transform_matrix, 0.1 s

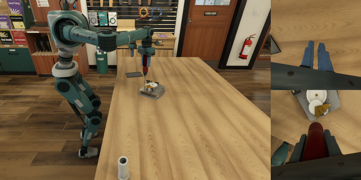R 507 -297 235, -1 0 -100, 53 -85 -1, 36. L 540 260 123, 0 0 -100, 50 87 0, 10. Base. Camera 204 -1240 605, 21 84 -50, 97 -23 1
right matrix: 0.847 0.531 -0.006 0.507 0.531 -0.847 0.003 -0.297 -0.004 -0.006 -1.000 0.235; gripper: 0.036
left matrix: -0.868 0.497 -0.001 0.540 0.497 0.868 0.001 0.260 0.002 0.001 -1.000 0.123; gripper: 0.010
base: 0.000 0.000 0.000

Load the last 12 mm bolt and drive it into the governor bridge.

right matrix: 0.847 0.532 -0.006 0.506 0.532 -0.847 0.003 -0.296 -0.003 -0.006 -1.000 0.233; gripper: 0.000
left matrix: -0.868 0.497 -0.001 0.540 0.497 0.868 0.001 0.260 0.001 0.001 -1.000 0.123
